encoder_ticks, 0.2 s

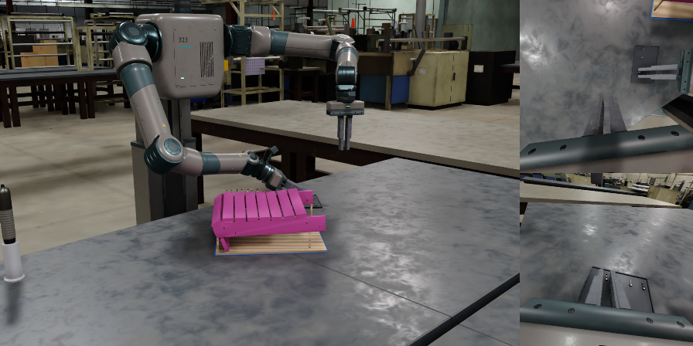R joints 39 10 -97 95 -16 -39 -115, 470 231 19, 48 73 -50, 84 -55 0, 15. L joints 82 65 -99 116 79 -76 24, 505 379 181, 0 0 -100, -48 -88 0, 12. Torso joints 808. Base. Camera 1766 -1171 582, -72 65 -24, 67 74 -1
2491,2167,940,3125,1870,1605,745,15,2977,2790,917,3365,2949,1182,2316,12,808,0,0,2048

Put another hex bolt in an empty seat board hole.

2490,2168,940,3123,1869,1608,746,0,2977,2790,917,3364,2950,1182,2315,12,808,0,0,2048
